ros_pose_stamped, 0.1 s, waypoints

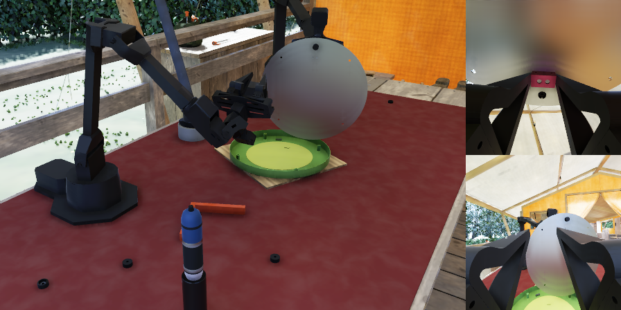R 331 -149 286, -8 89 44, 100 8 1, 35. L 390 61 309, 37 -93 0, 93 37 1, 30. Camera 879 -1085 589, -50 75 -43, 83 55 0
right_pose: {position: {x: 0.3314, y: -0.1490, z: 0.2859}, orientation: {x: -0.354, y: -0.391, z: -0.577, w: 0.623}}
right_gripper: {position: 0.0350}
left_pose: {position: {x: 0.3901, y: 0.0609, z: 0.3094}, orientation: {x: 0.400, y: 0.583, z: -0.397, w: 0.586}}
left_gripper: {position: 0.0296}

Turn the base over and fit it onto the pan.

right_pose: {position: {x: 0.3311, y: -0.1491, z: 0.2858}, orientation: {x: -0.360, y: -0.390, z: -0.578, w: 0.620}}
right_gripper: {position: 0.0354}
left_pose: {position: {x: 0.3688, y: 0.0073, z: 0.3082}, orientation: {x: 0.423, y: 0.566, z: -0.420, w: 0.569}}
left_gripper: {position: 0.0248}
